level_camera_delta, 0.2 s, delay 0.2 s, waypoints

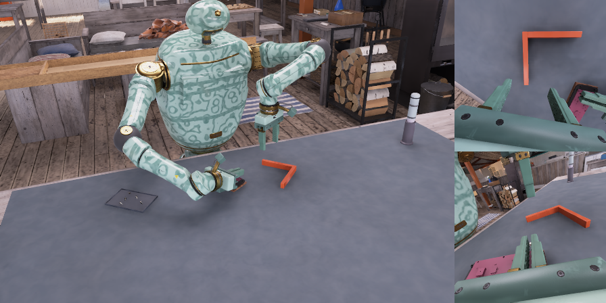R 8 696 1162, 64 23 74, 76 0 -65, 6. L 121 639 1264, 0 100 1, -65 0 -76, 68. Base. Camera 1503, -2 47 88, 100 5 0

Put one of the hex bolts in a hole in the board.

R500504500500500501497 L500500500500501501501 B500500500
